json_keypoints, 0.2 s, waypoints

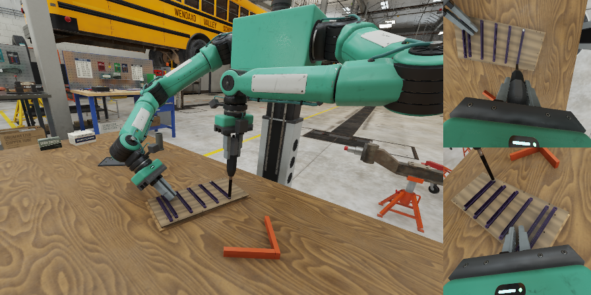R 553 -65 790, -33 63 -70, 89 46 0, 8. L 418 73 937, 0 0 -100, -96 28 0, 30. Base. Camera 887 406 1155, -74 -59 -33, -64 77 4
{"right": {"points": [592.2, -141.1, 874.7, 540.3, -71.8, 790.4, 565.5, -58.8, 790.5]}, "left": {"points": [417.7, 72.7, 1056.9, 394.2, 79.8, 936.8, 442.1, 65.6, 937.0]}, "base": [0.0, 0.0, 0.000]}

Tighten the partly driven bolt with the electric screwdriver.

{"right": {"points": [591.7, -141.1, 871.3, 539.9, -72.3, 786.5, 565.6, -58.9, 786.6]}, "left": {"points": [417.8, 72.2, 1051.3, 399.1, 77.9, 931.2, 437.2, 66.7, 931.3]}, "base": [0.0, 0.1, 0.000]}
